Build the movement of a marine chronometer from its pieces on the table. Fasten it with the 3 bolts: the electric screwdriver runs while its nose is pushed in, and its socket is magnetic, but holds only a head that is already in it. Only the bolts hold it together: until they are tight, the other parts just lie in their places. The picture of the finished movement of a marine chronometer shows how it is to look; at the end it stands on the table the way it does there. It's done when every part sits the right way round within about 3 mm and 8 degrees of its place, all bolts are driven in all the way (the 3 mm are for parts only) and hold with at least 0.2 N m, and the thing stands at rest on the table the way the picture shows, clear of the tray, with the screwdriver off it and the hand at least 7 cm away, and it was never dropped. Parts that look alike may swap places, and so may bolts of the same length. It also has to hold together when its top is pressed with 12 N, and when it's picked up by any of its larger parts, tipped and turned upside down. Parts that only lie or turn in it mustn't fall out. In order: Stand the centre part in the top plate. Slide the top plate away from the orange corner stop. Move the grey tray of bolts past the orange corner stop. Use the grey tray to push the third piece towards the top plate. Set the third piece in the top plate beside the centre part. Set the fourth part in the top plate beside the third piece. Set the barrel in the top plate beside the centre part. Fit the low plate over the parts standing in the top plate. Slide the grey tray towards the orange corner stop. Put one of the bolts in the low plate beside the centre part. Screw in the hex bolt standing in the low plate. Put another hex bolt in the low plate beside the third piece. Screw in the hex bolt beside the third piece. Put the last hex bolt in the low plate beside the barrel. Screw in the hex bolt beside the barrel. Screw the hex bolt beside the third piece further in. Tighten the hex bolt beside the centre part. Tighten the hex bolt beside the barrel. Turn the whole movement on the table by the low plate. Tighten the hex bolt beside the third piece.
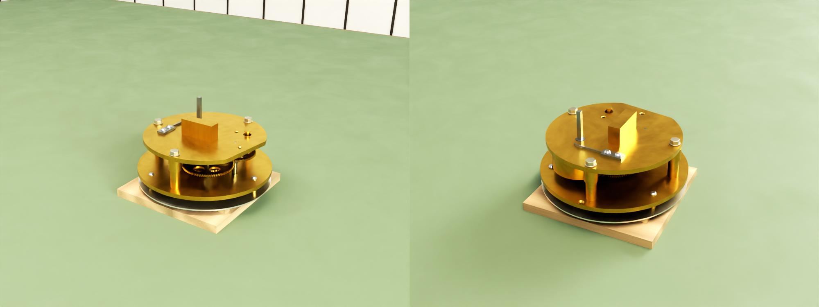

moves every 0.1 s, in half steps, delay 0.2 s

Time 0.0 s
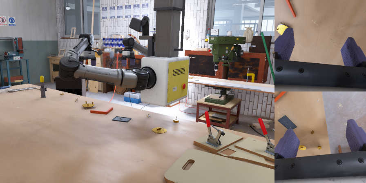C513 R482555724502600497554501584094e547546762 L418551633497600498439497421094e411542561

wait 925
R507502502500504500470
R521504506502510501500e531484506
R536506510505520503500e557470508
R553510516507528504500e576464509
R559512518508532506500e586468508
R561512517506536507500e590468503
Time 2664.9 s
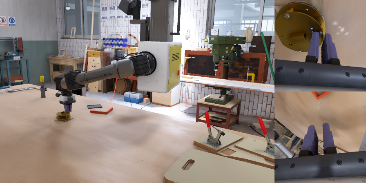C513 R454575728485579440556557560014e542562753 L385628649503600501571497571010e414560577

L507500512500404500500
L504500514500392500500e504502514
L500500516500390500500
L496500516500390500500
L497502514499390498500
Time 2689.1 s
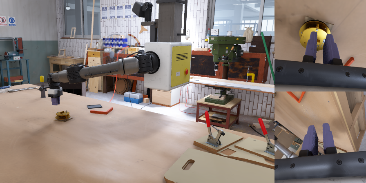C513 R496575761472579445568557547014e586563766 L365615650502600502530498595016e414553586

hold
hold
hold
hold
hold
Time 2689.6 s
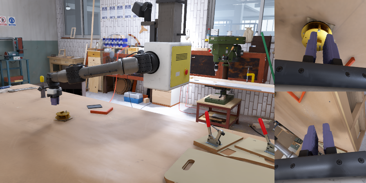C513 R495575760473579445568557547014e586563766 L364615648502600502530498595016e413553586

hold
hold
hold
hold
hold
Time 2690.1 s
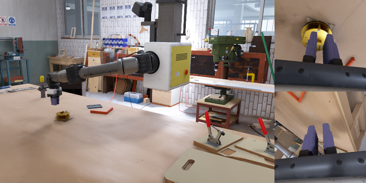C513 R495575760473579445568557547014e586563766 L364615648502600502530498595016e414553586

hold
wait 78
L500508500
L500520500
L501530499
L501532499500498500500
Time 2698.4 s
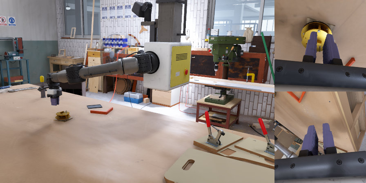C513 R495575760473579445568557547014e586563766 L364616648502600502530498595016e414553586

L506524497500490500500
L511514498500482500500
L516506499500474500500
L520502498500468500500
L521500499501466501500
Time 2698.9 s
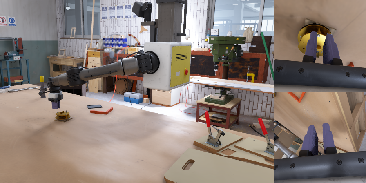C513 R495575760473579445568557547014e586563766 L365622648502600502521498598016e414557586

L521500496501464501500
L517502498501464499500
L513500502501466499500
L506500503500466500500e499494501
L501500504500466500500
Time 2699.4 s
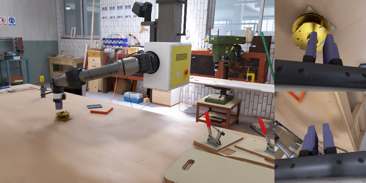C513 R495575760473579445568557547014e586563766 L369623648501600503492497600016e414557581

L498498504500464500500
L500500503499466499500
L498500504500466500500
L497500506500466500500
L496500504500466500500
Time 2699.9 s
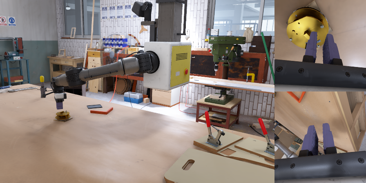C513 R495575760473579445568557547014e586563766 L369622649500600503459497591016e414557582

L497500503500464500500
L498500504500466500500
L498500504500468500500
L497500503500472500500
L497500503500478500500
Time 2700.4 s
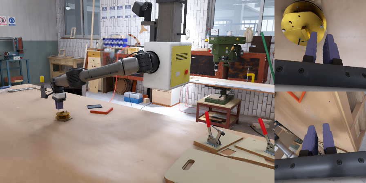C513 R495575760473579445568557547014e586563766 L368622651499600503434497575016e415558584

L499500501500488500500
hold
hold
L500498500500500500500
hold
hold
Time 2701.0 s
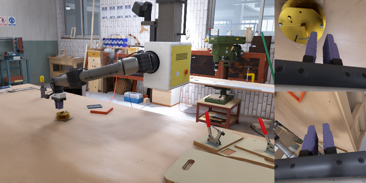C513 R495575760473579445568557547014e586563766 L367623651498600503423497563016e415558584

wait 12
L500500500500500500494
L500506500
L500512500
L501518499
L501518499
L500518500
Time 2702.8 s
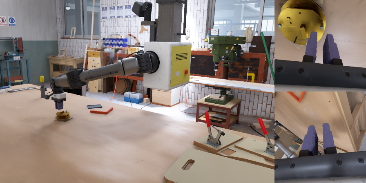C513 R495575760473579445568557547014e586563766 L367624651498600503423497563013e415559585

L499518501
L499514501
L500506500
hold
hold
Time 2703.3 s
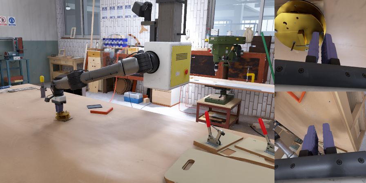C513 R495575760473579445568557547014e586563766 L367628651498600503423497563010e415561586

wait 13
L499500501500494500500
L497500503500476500500e497494506
L494500503500454500500
L490498504500426500500
L489500502500406500500
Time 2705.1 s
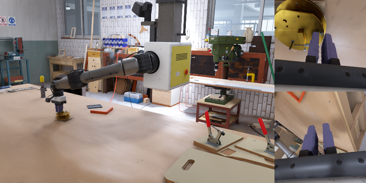C513 R495575760473579445568557547014e586563766 L366628651498600503416497554010e415561586

L489502502500398500500
L487500501500396500500e501500513
L486500497500396500500
L488498493500396500500
L490500490500396500500
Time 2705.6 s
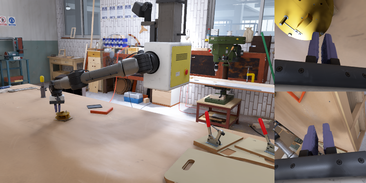C513 R495575760473579445568557547014e586563766 L361628650497600500405497470010e416561589

L492500488500396500500e500498497
L493502487500396500500
L493500487500394500500
L498502486500394500500
L500500486500396500500e498500486
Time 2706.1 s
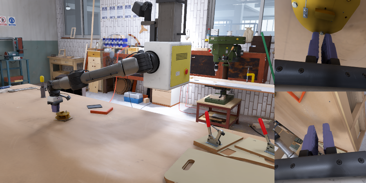C513 R495575760473579445568557547014e586563766 L359628645497600497470497405010e416562589

L503500489500396500500
L505498490500402500500
L506500492500420500500
L504500493500442500500
L503502497500468500500
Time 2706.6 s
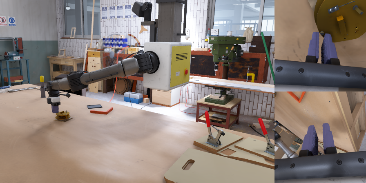C513 R495575760473579445568557547014e586563766 L361628640500600496558497419010e416563585

hold
L501504501
L501504501
hold
L500502500500500500497
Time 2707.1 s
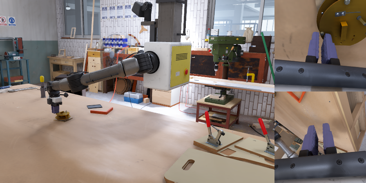C513 R495575760473579445568557547014e586563766 L362628640501600496573497432010e416564584

hold
L500500500
hold
L500500500500506500500
L497498503500524500500
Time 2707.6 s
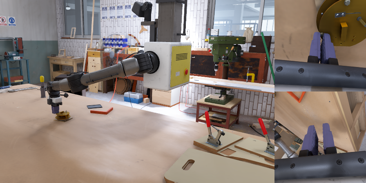C513 R495575760473579445568557547014e586563766 L362629640501600496573497432005e416564584

L496498504500548500497e497492508
L494500508501576499500
L495500513500598500500
L497500514500606500507
L498498515500608500500
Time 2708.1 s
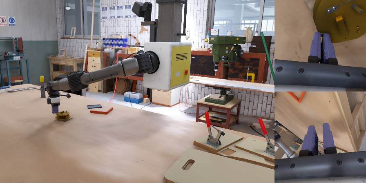C513 R495575760473579445568557547014e586563766 L360629641500600496538497407005e416563586

L502500514500606500500e498492513
L504500513500608500500
L505500511500608500500
L510500510501606499507
L512500507501606499500
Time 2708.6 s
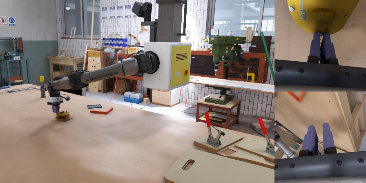C513 R495575760473579445568557547014e586563766 L359629647497600498443496418006e416562590

L513500505500608500500e497494494
L513500502500608500500
L513500499500608500500
L513498496500608500500
L513498496500602500500e498492489
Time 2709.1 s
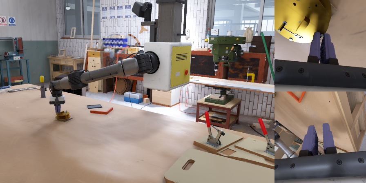C513 R495575760473579445568557547014e586563766 L363629651497600501400497501006e416562589

L510500496500582500500
L506500497500558500514
L504500499500532500504
hold
L500496500
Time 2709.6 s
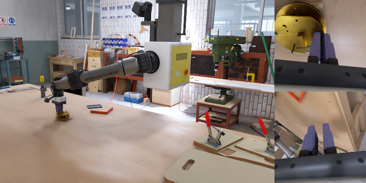C513 R495575760473579445568557547014e586563766 L367629651498600503427497568005e415561586

L500496500499498499497
L500496500499500499497
L500498500500500500500
hold
hold
